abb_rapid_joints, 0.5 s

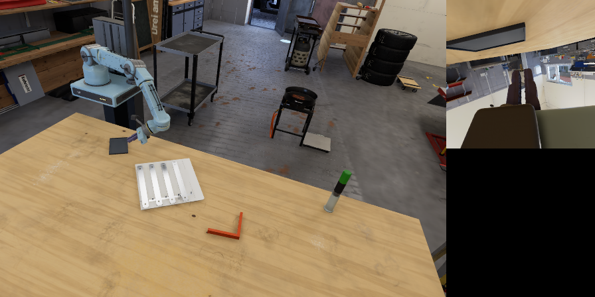R joints -72 79 -12 54 -70 101 -75, 424 481 839, 53 -68 -50, 79 62 0, 6. Torso joints 576. Base. Camera 1412 1232 1691, -79 -19 -58, -32 94 12
MoveAbsJ [-72.0,79.4,-11.9,54.4,-70.1,100.9,-75.2], vmax, fine, tool0;
g_MoveTo 6.0;
Set_torso [575.6];
Set_base [0.0,0.0,0.0];

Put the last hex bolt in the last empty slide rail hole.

g_MoveTo 0.0;
Set_base [-0.1,87.0,-0.1];
